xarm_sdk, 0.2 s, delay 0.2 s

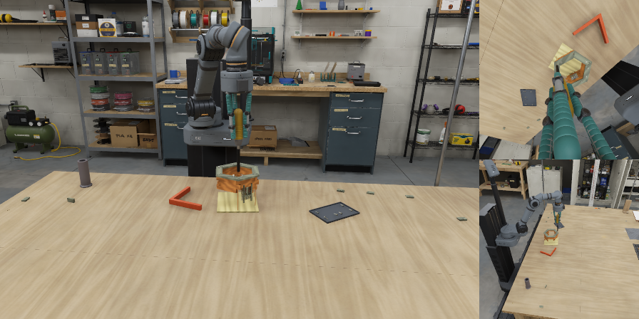R 550 192 288, 0 3 -100, -16 -99 -3, 30. Base. Camera 1678 296 595, -94 -8 -33, -9 100 0
arm.set_servo_cartesian([550.0, 191.6, 287.7, -178.4, 0.4, -9.1])
arm.set_gripper_position(199)
base.move(0.0, 0.0, 0.0)

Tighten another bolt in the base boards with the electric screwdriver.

arm.set_servo_cartesian([540.7, 201.9, 280.8, -178.6, 0.8, -9.1])
arm.set_gripper_position(134)
base.move(0.0, 0.1, 0.0)
